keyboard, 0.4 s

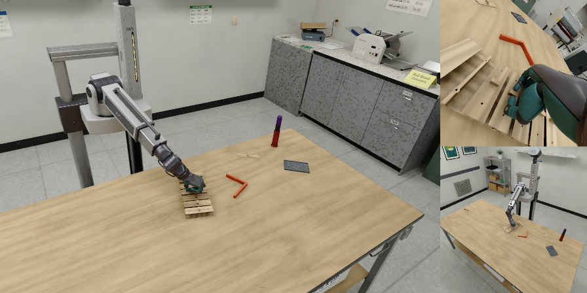R -62 1028 1140, -2 100 2, 98 1 20, 2, tips 18 32 104, 18 63 105, 6 35 85, -8 31 74, -17 31 67. Base. Camera 1815, 4 55 84, 100 -6 0

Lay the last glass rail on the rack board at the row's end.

> r4 x1 middle 0 1 2 ring 0 0 2 little -1 2 4
